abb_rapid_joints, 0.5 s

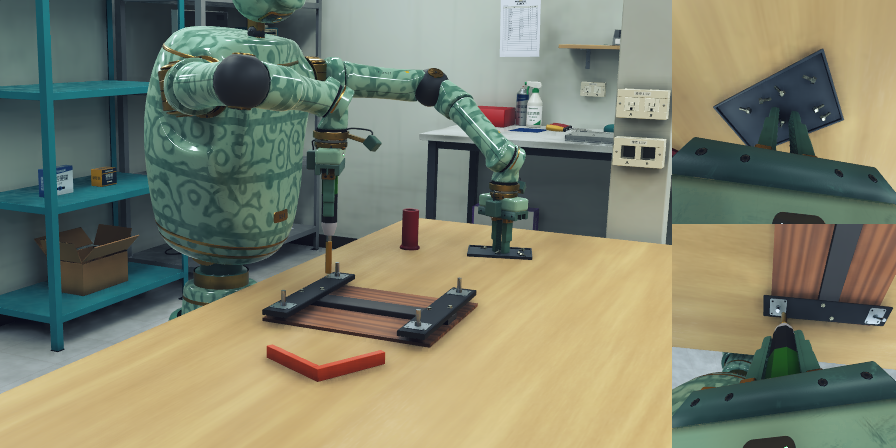R joints 109 44 -103 135 119 -97 100, 352 -153 165, 0 0 -100, 35 -94 0, 30. L joints 100 43 -122 76 117 -69 -63, 558 331 17, 0 0 -100, 92 -40 0, 16. Torso joints 273. Base. Camera 1163 -1779 502, -43 88 -20, 90 44 2
T_ROB_R: MoveAbsJ [108.6,43.7,-102.7,135.3,119.0,-97.1,100.2], vmax, fine, tool0;
T_ROB_R: g_MoveTo 29.6;
T_ROB_L: MoveAbsJ [99.7,42.7,-122.2,76.5,116.9,-68.6,-63.3], vmax, fine, tool0;
T_ROB_L: g_MoveTo 15.5;
Set_torso [272.6];
Set_base [0.0,0.0,0.0];

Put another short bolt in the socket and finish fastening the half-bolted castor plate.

T_ROB_R: MoveAbsJ [108.8,43.7,-102.7,135.4,119.1,-97.1,100.2], vmax, fine, tool0;
T_ROB_R: g_MoveTo 0.5;
T_ROB_L: MoveAbsJ [100.7,43.2,-122.1,77.6,117.2,-69.5,-62.5], vmax, fine, tool0;
T_ROB_L: g_MoveTo 13.4;
